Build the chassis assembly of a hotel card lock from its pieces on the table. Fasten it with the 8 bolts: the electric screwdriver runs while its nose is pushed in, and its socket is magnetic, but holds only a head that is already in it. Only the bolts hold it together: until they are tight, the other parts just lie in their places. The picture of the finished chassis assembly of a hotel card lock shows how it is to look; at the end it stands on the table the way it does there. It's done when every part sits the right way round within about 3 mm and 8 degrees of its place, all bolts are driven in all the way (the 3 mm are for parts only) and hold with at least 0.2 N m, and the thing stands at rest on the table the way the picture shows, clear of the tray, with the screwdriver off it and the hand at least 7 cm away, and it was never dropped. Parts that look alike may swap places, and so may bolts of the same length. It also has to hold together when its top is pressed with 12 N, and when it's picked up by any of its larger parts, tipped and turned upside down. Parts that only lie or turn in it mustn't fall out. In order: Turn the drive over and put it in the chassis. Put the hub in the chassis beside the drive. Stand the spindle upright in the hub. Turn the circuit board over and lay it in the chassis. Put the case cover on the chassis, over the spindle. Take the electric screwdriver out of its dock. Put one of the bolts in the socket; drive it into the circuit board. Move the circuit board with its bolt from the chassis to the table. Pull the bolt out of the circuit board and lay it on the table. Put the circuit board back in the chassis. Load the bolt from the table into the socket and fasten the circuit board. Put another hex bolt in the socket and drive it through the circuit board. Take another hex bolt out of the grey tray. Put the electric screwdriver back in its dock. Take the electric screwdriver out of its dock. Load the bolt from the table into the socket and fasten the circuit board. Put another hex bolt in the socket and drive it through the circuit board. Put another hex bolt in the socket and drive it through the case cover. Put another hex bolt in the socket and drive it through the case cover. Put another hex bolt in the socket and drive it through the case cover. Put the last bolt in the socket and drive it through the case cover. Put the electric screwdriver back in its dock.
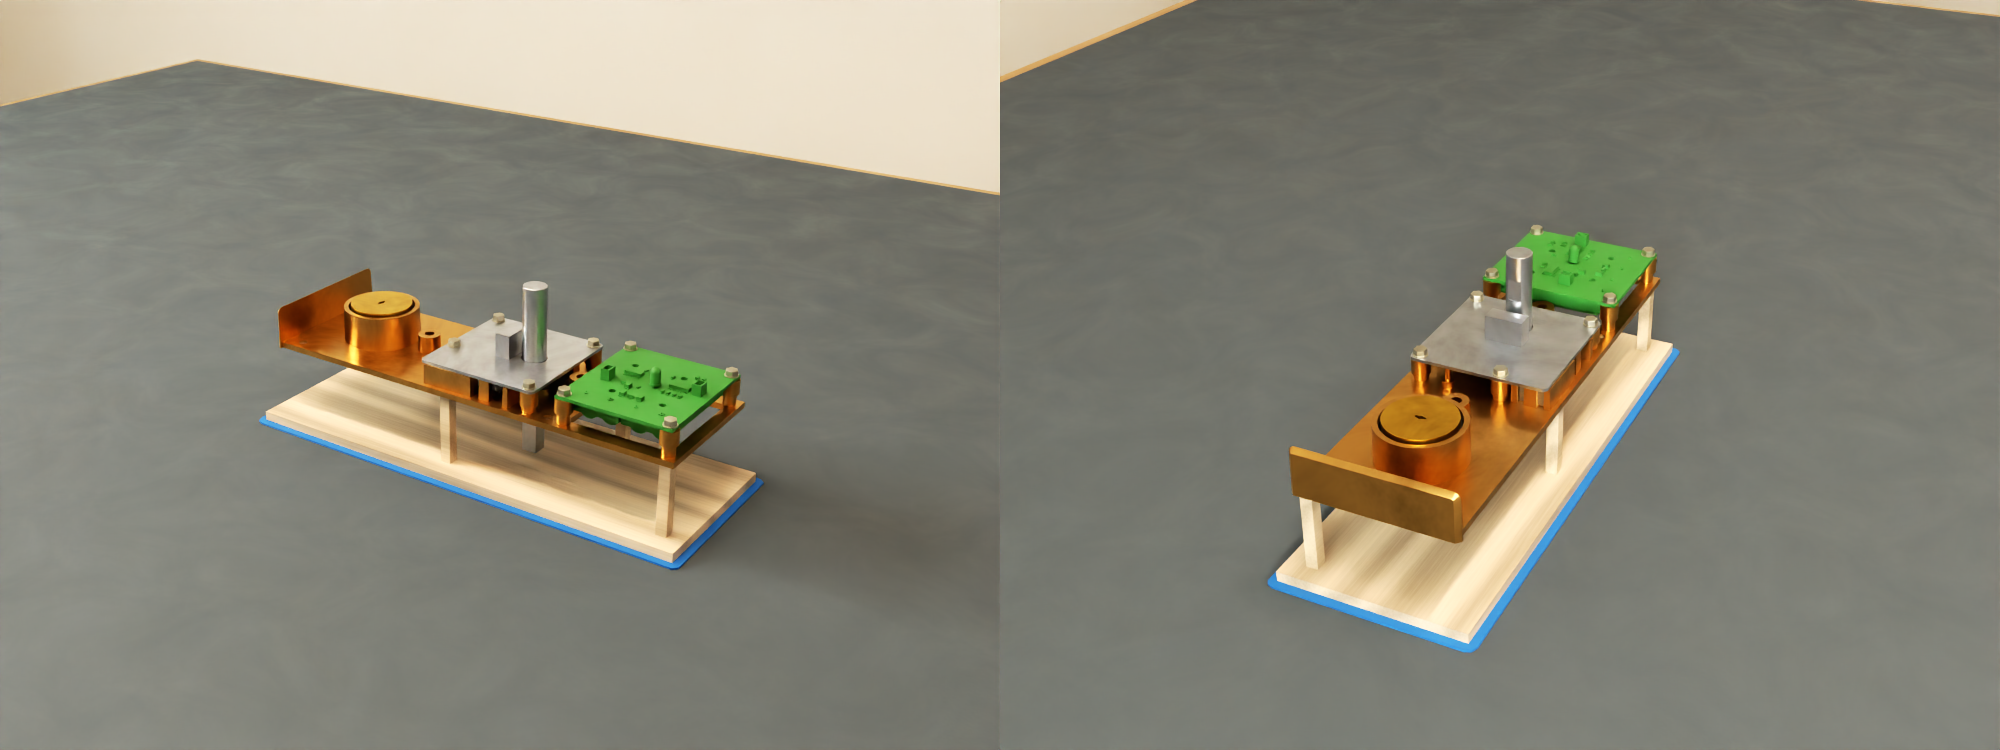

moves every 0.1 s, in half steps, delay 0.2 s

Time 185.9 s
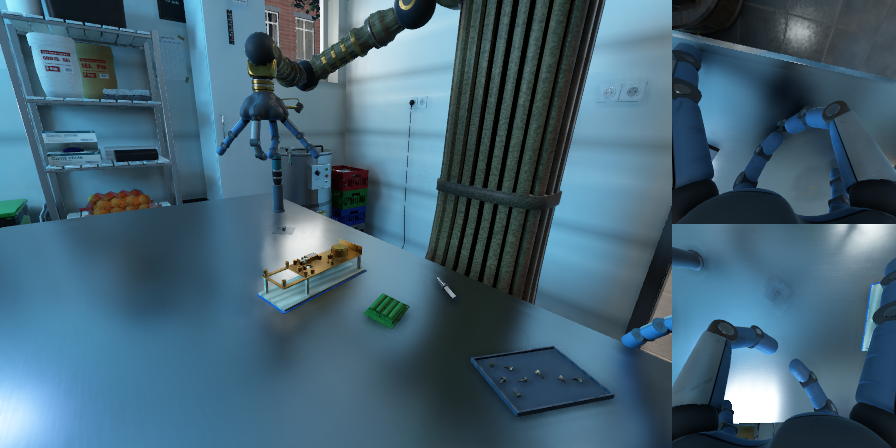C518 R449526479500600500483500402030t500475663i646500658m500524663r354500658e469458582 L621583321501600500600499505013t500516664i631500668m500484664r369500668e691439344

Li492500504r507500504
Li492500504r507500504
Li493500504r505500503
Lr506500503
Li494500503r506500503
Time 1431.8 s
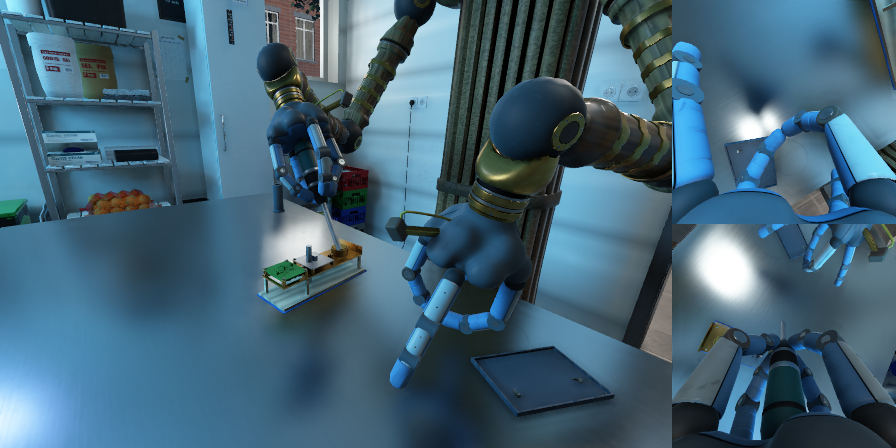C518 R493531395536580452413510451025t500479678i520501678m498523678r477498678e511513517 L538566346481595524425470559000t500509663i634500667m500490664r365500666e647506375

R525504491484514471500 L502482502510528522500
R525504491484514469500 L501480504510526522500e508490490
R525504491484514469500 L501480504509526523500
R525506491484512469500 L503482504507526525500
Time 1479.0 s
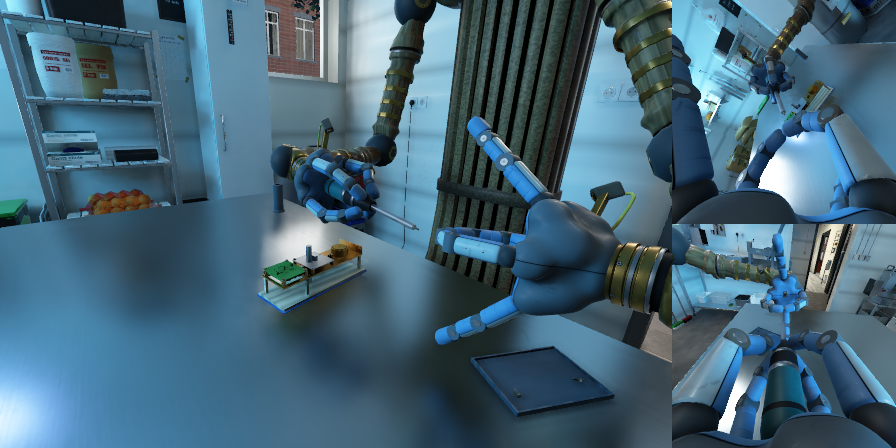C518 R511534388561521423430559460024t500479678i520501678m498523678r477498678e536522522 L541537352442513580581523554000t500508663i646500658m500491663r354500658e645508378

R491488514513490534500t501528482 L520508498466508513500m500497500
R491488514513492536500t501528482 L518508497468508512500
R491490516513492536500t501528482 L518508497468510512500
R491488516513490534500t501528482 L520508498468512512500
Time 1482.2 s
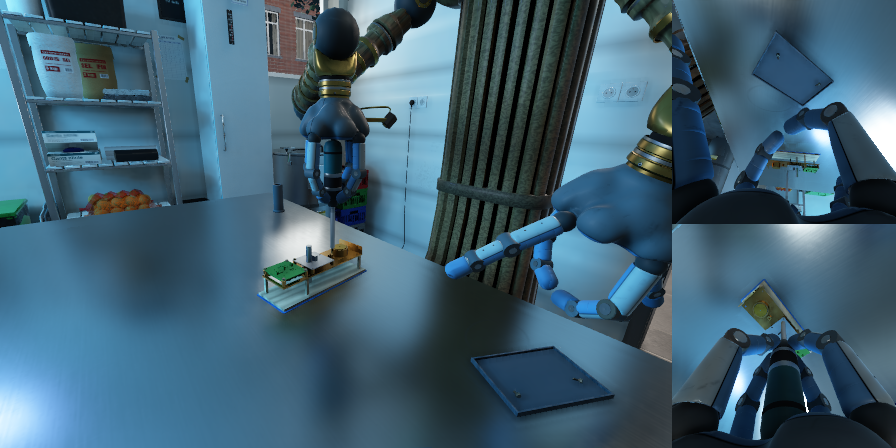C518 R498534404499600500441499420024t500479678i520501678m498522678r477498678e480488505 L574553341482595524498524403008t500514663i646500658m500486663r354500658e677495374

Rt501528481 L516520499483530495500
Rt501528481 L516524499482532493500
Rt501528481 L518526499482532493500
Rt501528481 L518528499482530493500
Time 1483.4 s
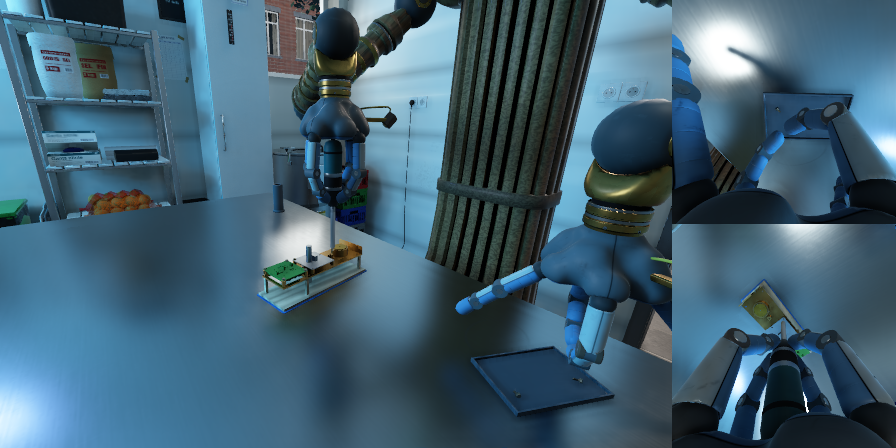C518 R498534404499600499441499420024t500479678i520501678m498522678r477499678e480488505 L583576338499600500447500415008t500514663i646500658m500486663r354500658e681487368

Rt501528481 L501510504e495510507
Rt501528481
Rt501528481
Rt501528481
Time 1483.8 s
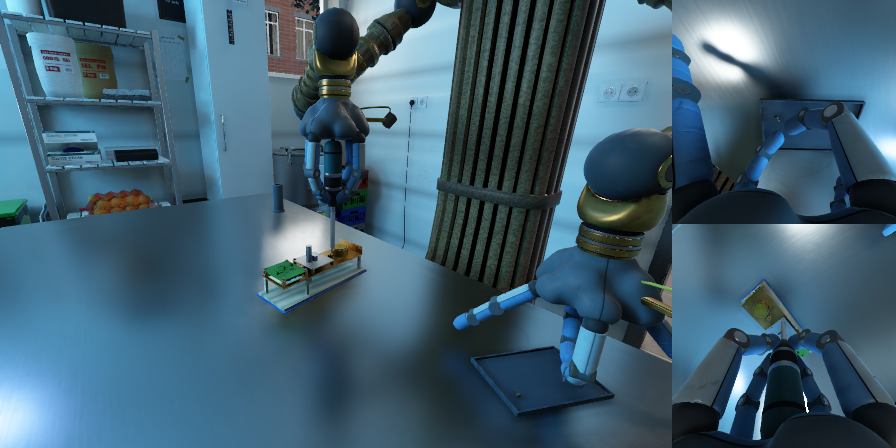C518 R498534404499600500441499420024t500479678i520501678m498522678r477499678e480488505 L583581338499600499447499415008t500514663i646500658m500486663r354500658e680489369

Rt501528481 L500498502
Rt501528481
Rt501528481
Rt501528481
Rt501528481
Rt501528481
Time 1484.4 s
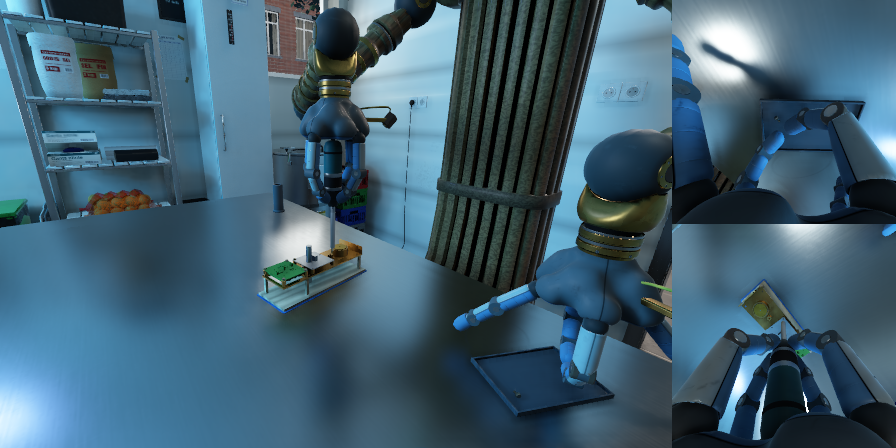C518 R498534404499600499441499420024t500479678i520501678m498522678r477499678e480488505 L583581338499600499447499415008t500514663i646500658m500486663r354500658e680489369

Rt501528481
Rt501528481
Rt501528481
Rt501528481
Rt501528481
Rt501528481
Rt501528481
Rt501528481m501460469
Rt501528481
Rt501528481
Rt501528482m501460470
Rt501528482
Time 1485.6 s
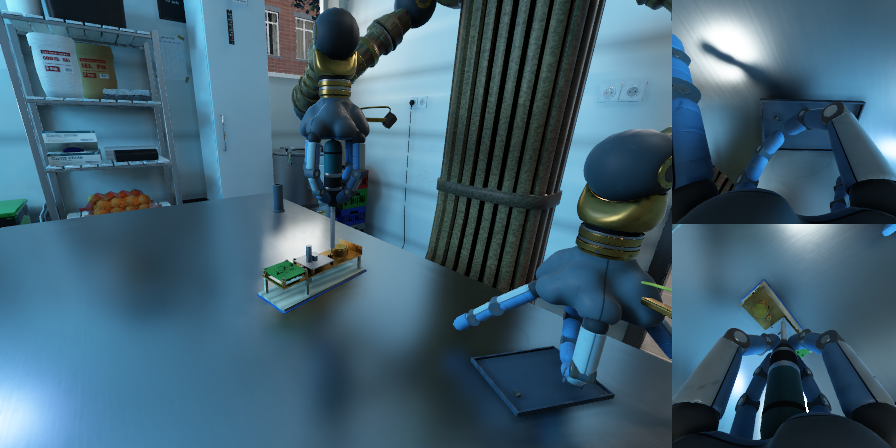C518 R498534404499600500441499420024t500479678i520501678m498522678r477499678e480488505 L583581338499600499447499415008t500514663i646500658m500486663r354500658e680489369

Rt501528481
Rt501528481
Rt501528481
Rt501528481
Rt501528481
Rt501528481
Rt501528481
Rt501528481
Rt501528481
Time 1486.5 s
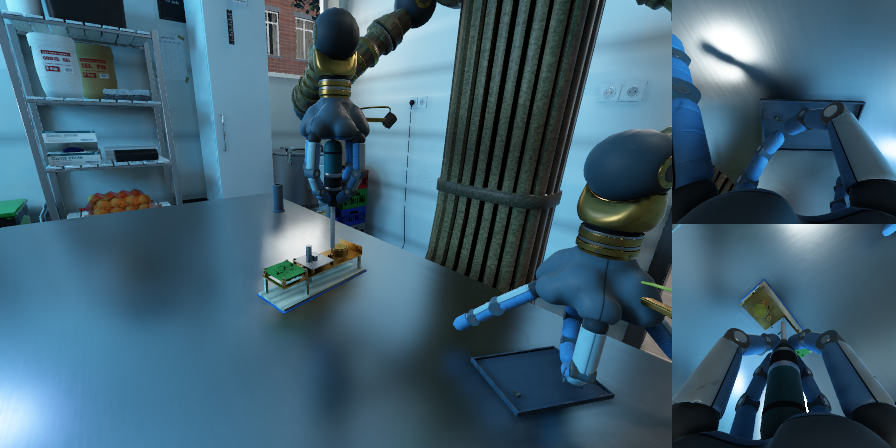C518 R498534404499600500441499420024t500479678i520501678m498522678r477499678e480488505 L583581338499600499447499415008t500514663i646500658m500486663r354500658e680489369

Rt501528481
Rt501528481
Rt501528481
Rt501528482
Rt501528482
Rt501528481
Rt501528481
Rt501528481
Rt501528481
Rt501528482
Rt501528482
Rt501528481
Rt501528481
Rt501528481
Rt501528482
Rt501528482
Rt501528481
Rt501528481
Rt501528481r538501472
Rt501528482
Rt501528482
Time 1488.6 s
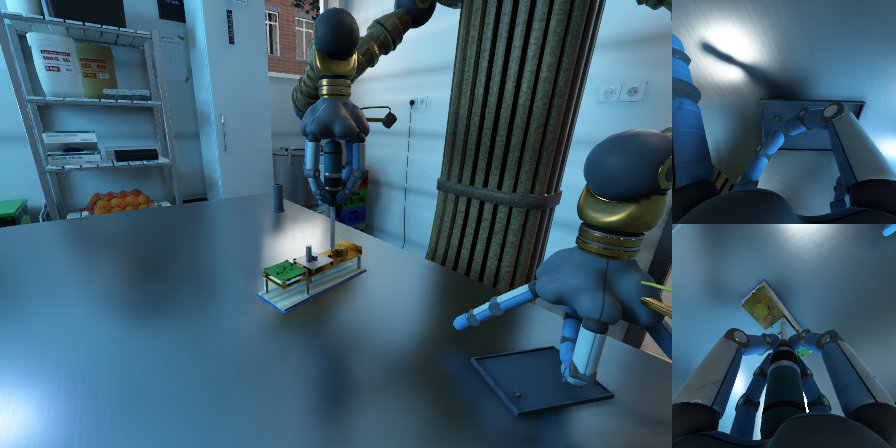C518 R498534404499600500441499420024t500479678i520501678m498522678r477498678e480488505 L583581338499600499447499415008t500514663i646500658m500486663r354500658e680489369

Rt501528481
Rt501528481
Rt501528482
Rt501528482
Rt501528481
Rt501528481
Rt501528481
Rt501528482
Rt501528482
Rt501528481
Rt501528481
R500504502t501528481e492492500
R498516502t501528481e488488502
R498520502t501528482e488488502
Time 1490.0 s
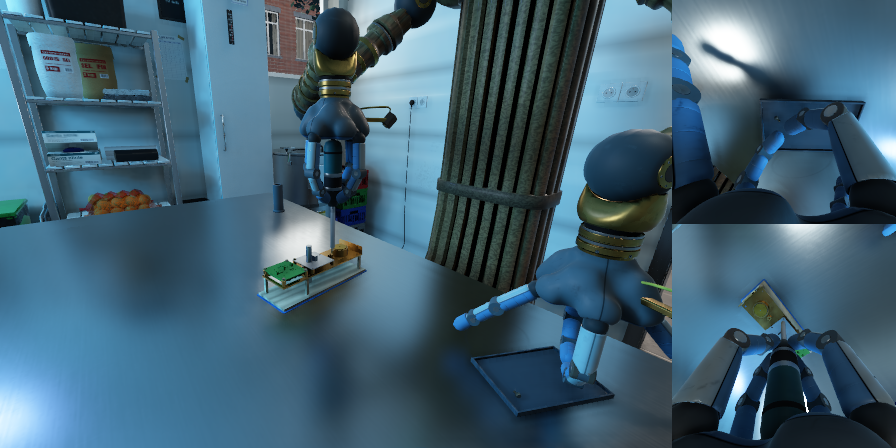C518 R498534404499600499441499420024t500479678i520501678m498522678r477498678e480487506 L583581338499600499447499415008t500514663i646500658m500486663r354500658e680489369

R498516502t501528482e488488502
R500510502t501528481
Rt501528481
R501500504t501528481
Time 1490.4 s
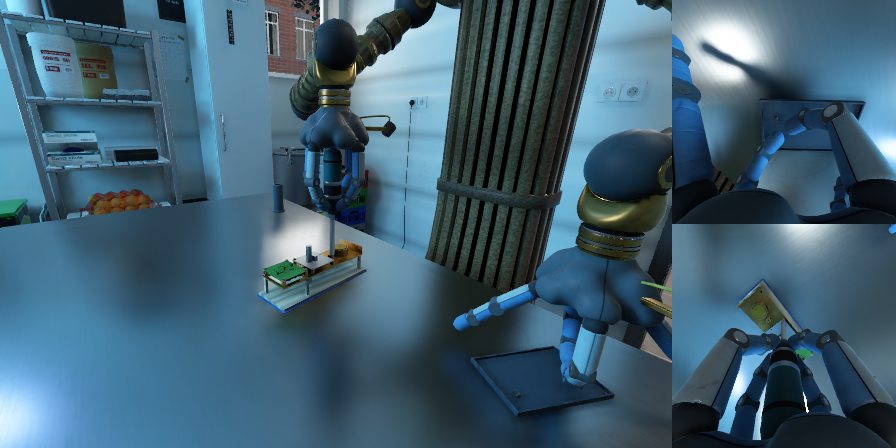C518 R498539404499600500441499420024t500479678i520501678m498522678r477498678e478486506 L583581338499600499447499415008t500514663i646500658m500486663r354500658e680489369

Rt501528482
R498500502t501528482
R498500502t501528481
R501500504t501528481
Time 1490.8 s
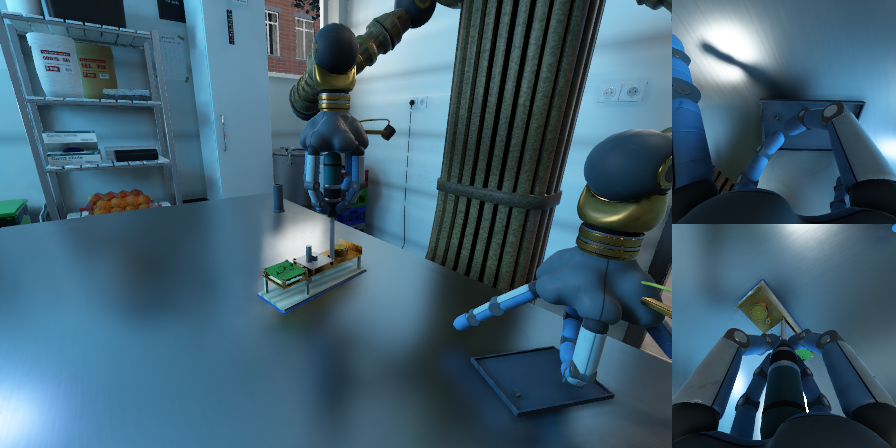C518 R498540404499600499441499420024t500479678i520501678m498522678r477498678e478486506 L583581338499600499447499415008t500514663i646500658m500486663r354500658e680489369

Rt501528481
Rt501528482
Rt501528482
Rt501528481
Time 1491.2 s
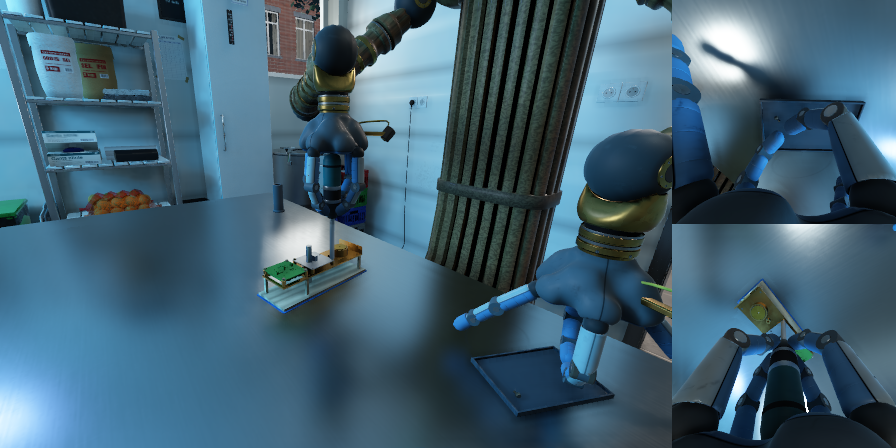C518 R498540404499600499441499420024t500479678i520501678m498522678r477498678e478486507 L583581338499600499447499415008t500514663i646500658m500486663r354500658e680489369

Rt501528481
Rt501528481
Rt501528482
Rt501528482
Rt501528481
Rt501528481
R500498502t501528481
R500504502t501528482
R500508502t501528482
R501510504t501528481m501461470r538502472
Rt501528481
Rt501528481
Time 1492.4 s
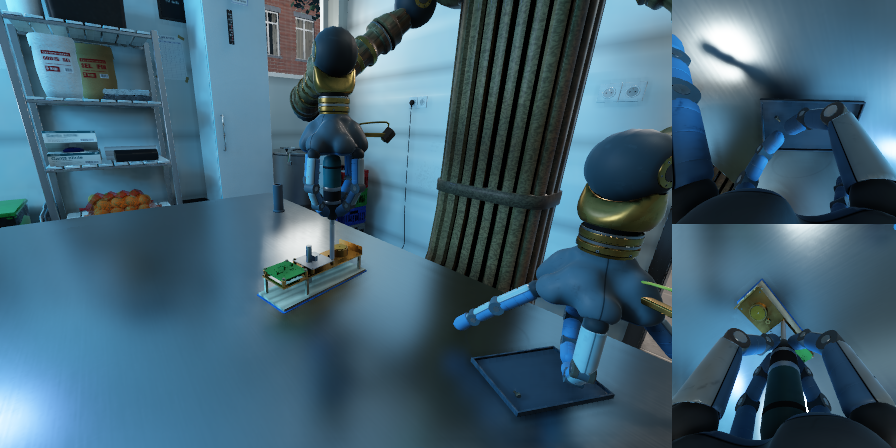C518 R498541404499600499441499420024t500479678i520501678m498522678r477498678e479486507 L583581338499600499447499415008t500514663i646500658m500486663r354500658e680489369

R498506502t501528482
R498508502t501528482
Rt501528481
Rt501528481
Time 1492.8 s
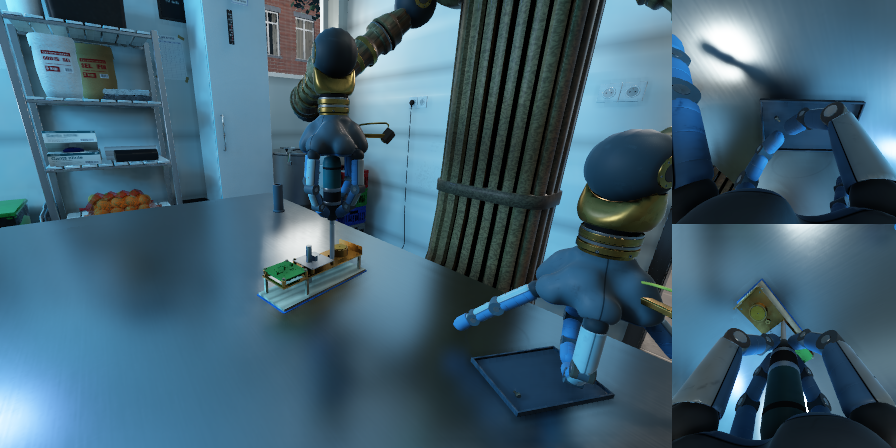C518 R498541404500600499441499420024t500479678i520501678m498522678r477498678e479487507 L583581338499600499447499415008t500514663i646500658m500486663r354500658e680489369

R501508504t501528481
Rt501528481
Rt501528481
Rt501528482
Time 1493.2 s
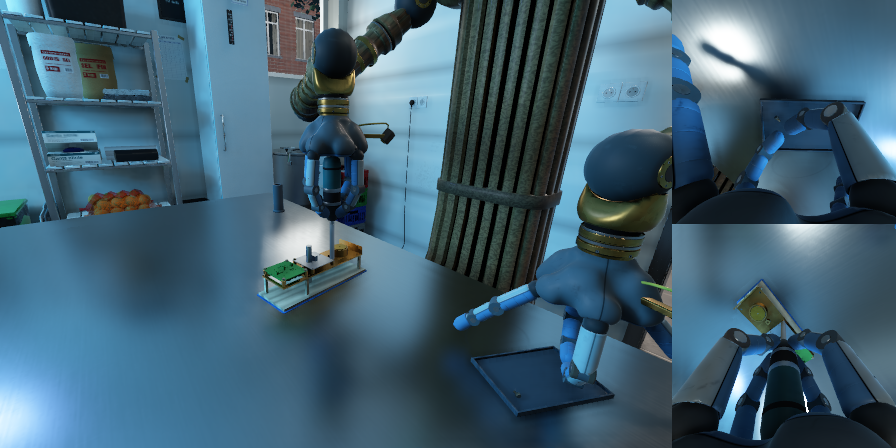C518 R498541404500600499441499420024t500479678i520501678m498522678r477498678e479487507 L583581338499600499447499415008t500514663i646500658m500486663r354500658e680489369

Rt501528481
Rt501528481
Rt501528481
Rt501528481
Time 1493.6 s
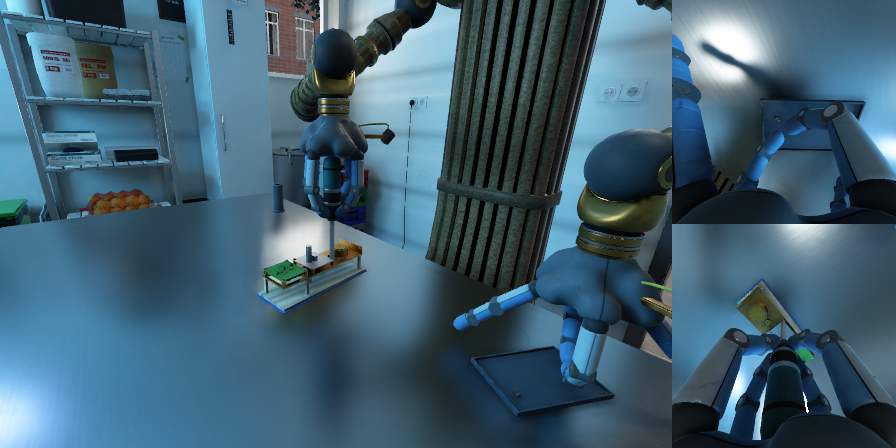C518 R498542404500600499441499420024t500479678i520501678m498522678r477498678e479487507 L583581338499600499447499415008t500514663i646500658m500486663r354500658e680489369

R500508502t501528481
Rt501528481
Rt501528481
Rt501528481
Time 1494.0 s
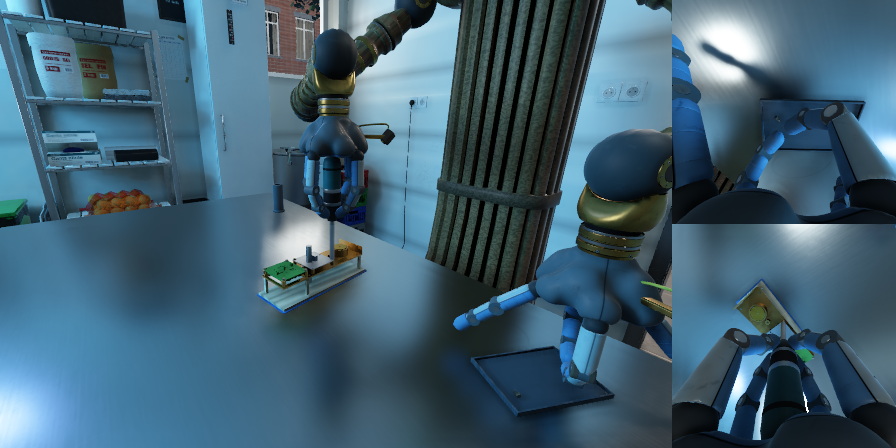C518 R498542404500600500441499420024t500479678i520501678m498522678r477498678e479487507 L583581338499600499447499415008t500514663i646500658m500486663r354500658e680489369

R499508504t501528481
Rt501528481
R501508504t501528481
Rt501528481
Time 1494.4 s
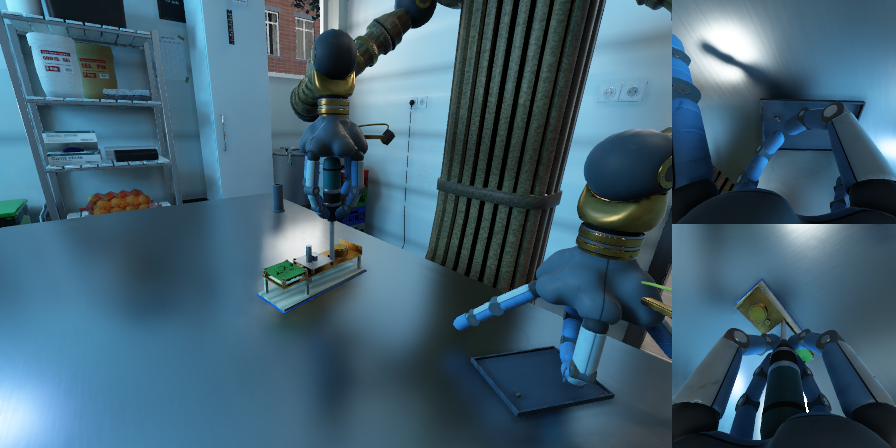C518 R498542404500600499441499420024t500479678i520501678m498522678r477498678e479487507 L583581338499600499447499415008t500514663i646500658m500486663r354500658e680489369

Rt501528481
Rt501528481
Rt501528481
R500510502t501528481
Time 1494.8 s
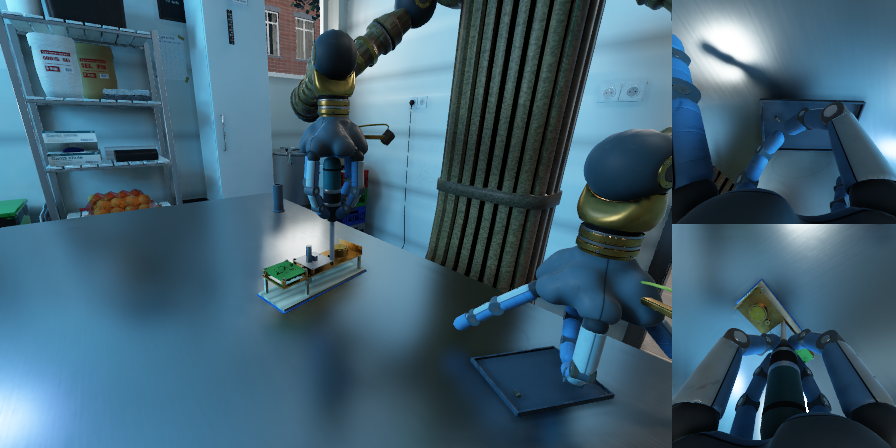C518 R498542404500600499441499420024t500479678i520501678m498522678r477498678e479487507 L583581338499600499447499415008t500514663i646500658m500486663r354500658e680489369

Rt501528481
R501508504t501528481
Rt501528481
Rt501528481
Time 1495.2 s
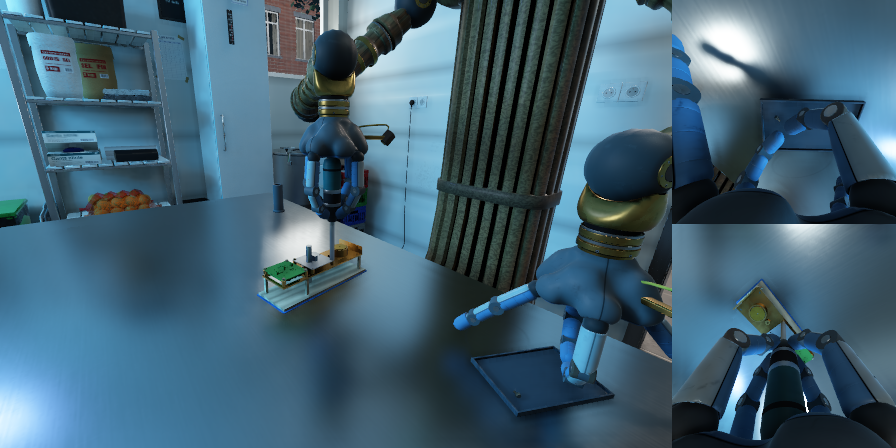C518 R498542404500600500441499420024t500479678i520501678m498522678r477498678e479487507 L583581338499600499447499415008t500514663i646500658m500486663r354500658e680489369

Rt501528481
R499508504t501528481
Rt501528481
R500510502t501528482i461502471m497461470r537498473
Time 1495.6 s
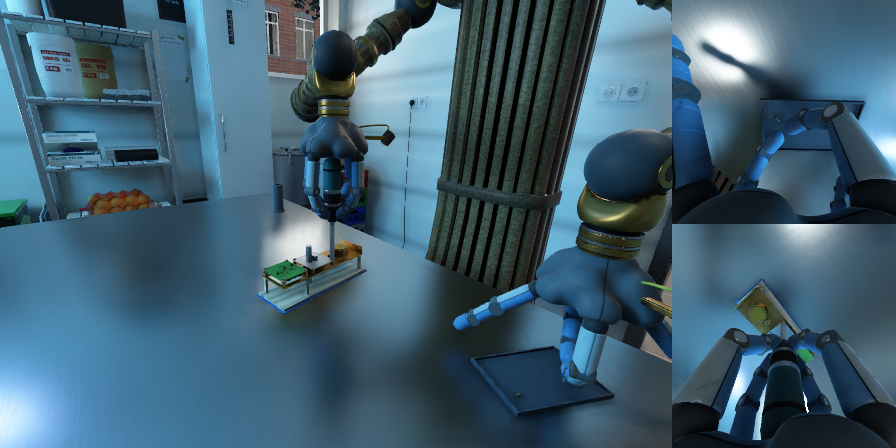C518 R498542404499600500441499419024t500479678i521499678m501522678r478501677e479487507 L583581338499600499447499415008t500514663i646500658m500486663r354500658e680489369

Rt501528482
Rt502528482
Rt502528482
Rt502528482e719666476
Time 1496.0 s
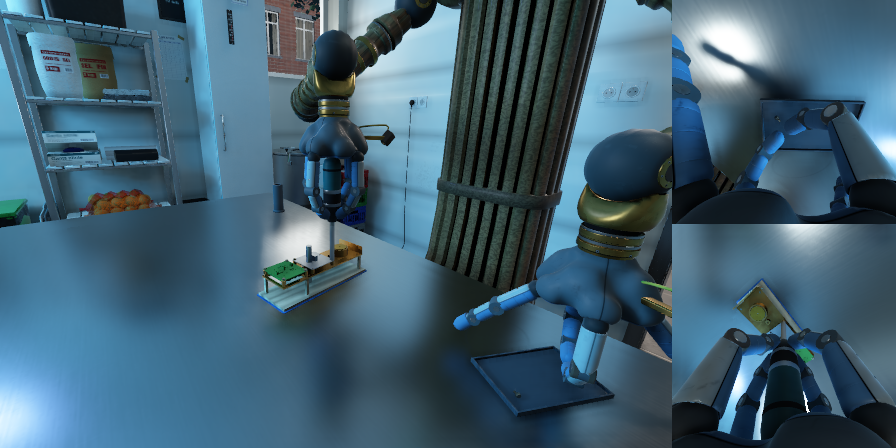C518 R498542404499600500441499419024t500479678i521500678m499522678r477499678e479487507 L583581338499600499447499415008t500514663i646500658m500486663r354500658e680489369

Rt502528481
Rt500530480m503463472r539504472
Ri463500471
Rt500529481i462499471
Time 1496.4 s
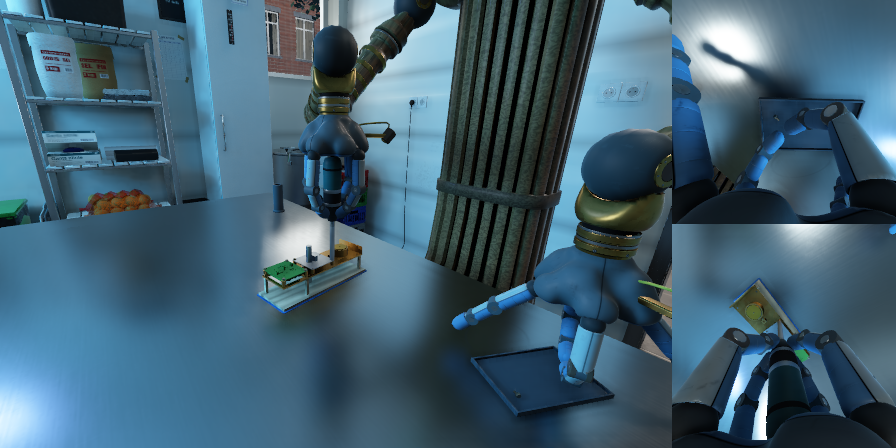C518 R498541402500600501442501419024t500478678i520501678m497522678r477497677e499503502 L583581338499600499447499415008t500514663i646500658m500486663r354500658e680489369

R500508510
Ri461502470m498461471r537498473
Ri460503470m496461471
hold
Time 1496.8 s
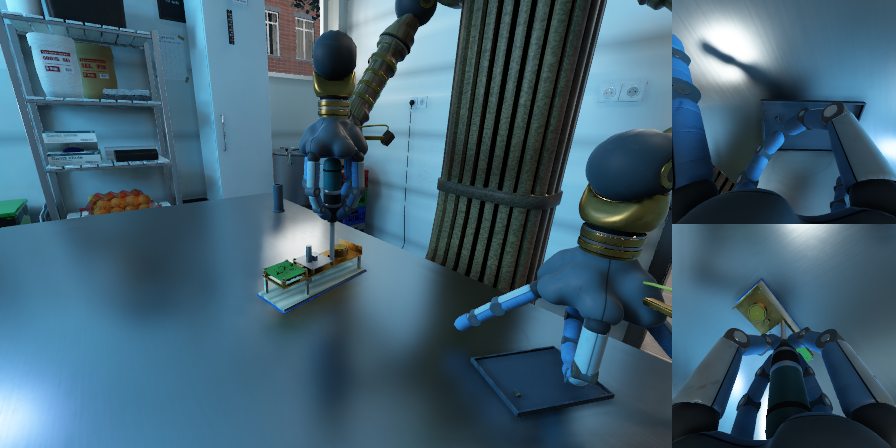C518 R498542404499600499441499419024t500479678i521500678m501523678r478500677e506507503 L583581338499600499447499415008t500514663i646500658m500486663r354500658e680489369

hold
hold
hold
hold
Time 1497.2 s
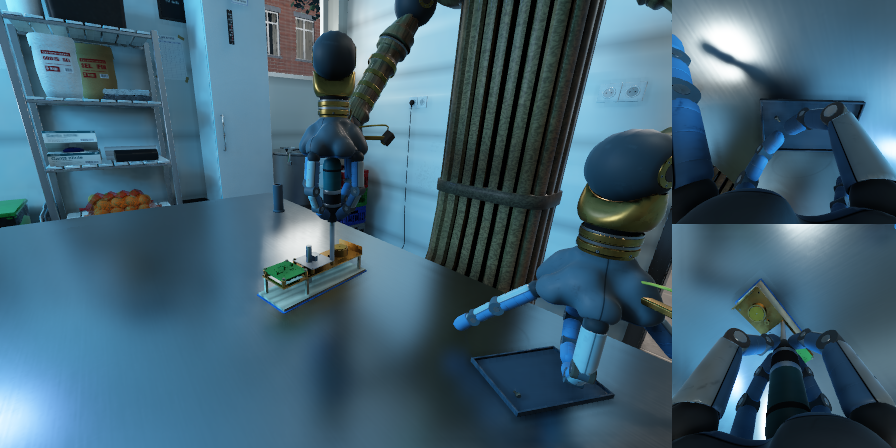C518 R498542404500600498441499420024t500479678i521501678m499523678r478499677e506508504 L583581338499600499447499415008t500514663i646500658m500486663r354500658e680489369

hold
hold
Rr537499473
hold
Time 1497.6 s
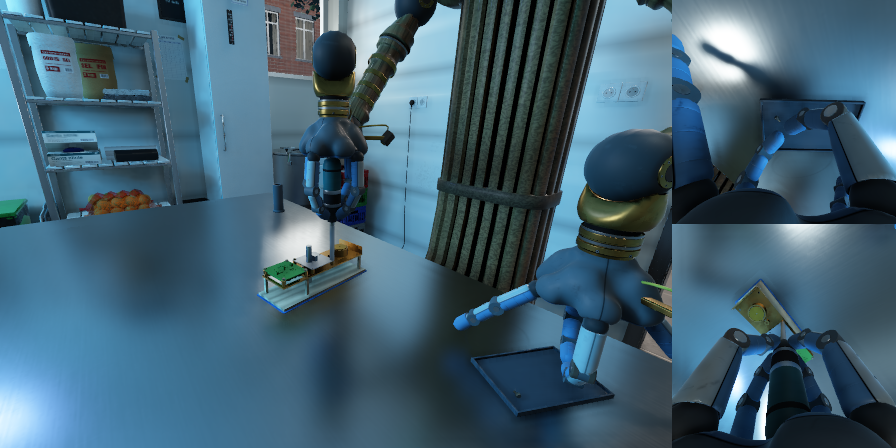C518 R498542404500600498441499420024t500479678i521501678m499523678r478499677e506508504 L583581338499600499447499415008t500514663i646500658m500486663r354500658e680489369

hold
hold
hold
hold
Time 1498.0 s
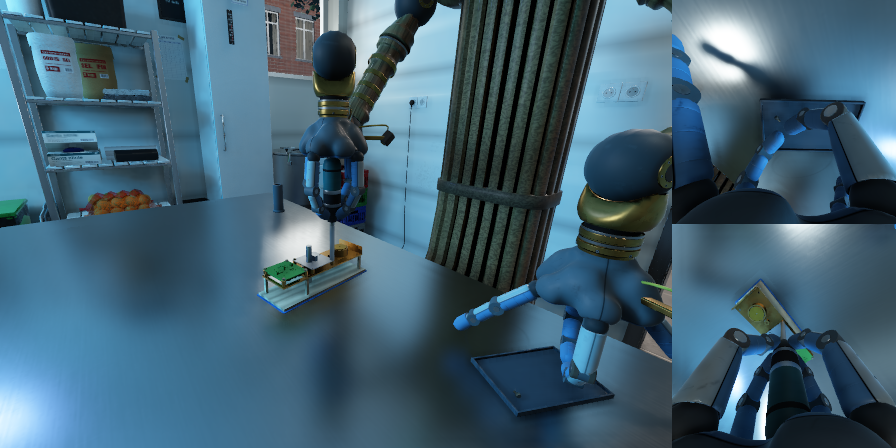C518 R498542404500600498441499420024t500479678i521501678m499523678r478499677e506508504 L583581338499600499447499415008t500514663i646500658m500486663r354500658e680489369

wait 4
Ri461502470
Rt501528481
Rt501528481
Rt501528481r537499473
Rt501528481
Rt501528481
Rt501528481
Rt501528481
Rt501528481
Rt501528481
Rt501528481m498461471
Rt501528481
Rt501528481
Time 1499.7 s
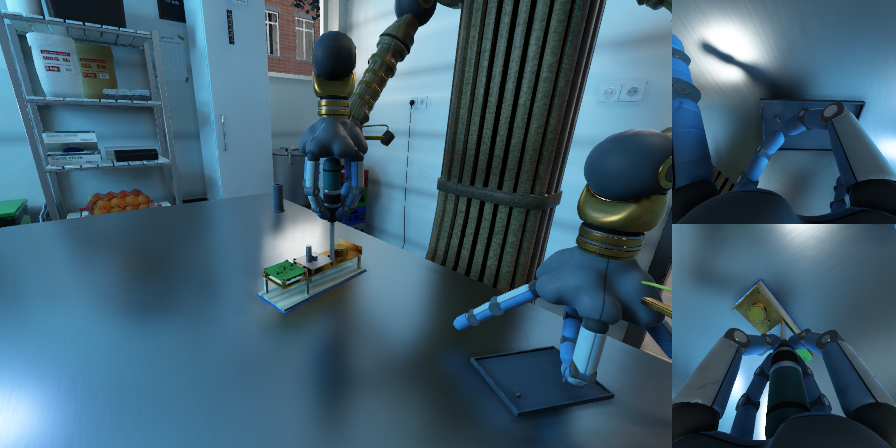C518 R498542404500600498441499420024t500479678i521501678m499523678r478499677e506508504 L583581338499600499447499415008t500514663i646500658m500486663r354500658e680489369

Rt501528481
Rt501528481
Rt501528481
Rt501528481
Rt501528481
Rt501528481
Rt501528481
Rt501528481
Rt501528481
Rt501528481
Rt501528481
Rt501528481
Rt501528481
Rt501528481
Rt501528481
Rt501528481
Rt501528481
Rt501528481
Rt501528481
Rt501528481
Rt501528481
Rt501528481
Rt501528481
Rt501528481
Rt501528481
Rt501528481
Rt501528481
Rt501528481
Rt501528481m499461471
Rt501528481
Rt501528481
Rt501528481
